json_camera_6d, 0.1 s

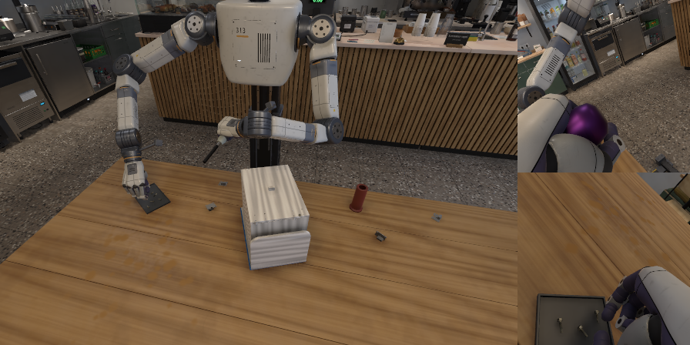R -424 89 980, 10 79 60, 18 58 -79, 3, tips 17 34 107, 18 60 108, 6 44 74, -10 40 66, -21 39 59. L -101 -128 936, -13 40 91, 83 55 -12, 0, tips 37 -63 103, 20 -34 73, 5 -34 71, -9 -31 64, -21 -31 62. Base. Camera 712, 0 -79 -62
{"right": {"position": [-0.424, 0.089, 0.980], "rotation": [0.978, -0.187, 0.091, 0.184, 0.581, -0.793], "gripper": 0.003, "thumb": [0.017, 0.034, 0.107], "index": [0.018, 0.060, 0.108], "middle": [0.006, 0.044, 0.074], "ring": [-0.010, 0.040, 0.066], "little": [-0.021, 0.039, 0.059]}, "left": {"position": [-0.101, -0.128, 0.936], "rotation": [0.549, -0.735, 0.398, 0.826, 0.550, -0.124], "gripper": 0.000, "thumb": [0.037, -0.063, 0.103], "index": [0.020, -0.034, 0.073], "middle": [0.005, -0.034, 0.071], "ring": [-0.009, -0.031, 0.064], "little": [-0.021, -0.031, 0.062]}, "base": [0.000, 0.000, 0.000]}

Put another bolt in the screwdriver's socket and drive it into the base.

{"right": {"position": [-0.419, 0.102, 0.990], "rotation": [0.978, -0.188, 0.092, 0.186, 0.580, -0.793], "gripper": 0.004, "thumb": [0.018, 0.033, 0.107], "index": [0.018, 0.060, 0.108], "middle": [0.006, 0.044, 0.075], "ring": [-0.010, 0.040, 0.066], "little": [-0.021, 0.039, 0.059]}, "left": {"position": [-0.101, -0.128, 0.936], "rotation": [0.549, -0.732, 0.402, 0.825, 0.550, -0.126], "gripper": 0.000, "thumb": [0.034, -0.074, 0.097], "index": [0.022, -0.044, 0.054], "middle": [0.007, -0.042, 0.055], "ring": [-0.011, -0.041, 0.054], "little": [-0.021, -0.040, 0.050]}, "base": [0.000, 0.000, 0.000]}
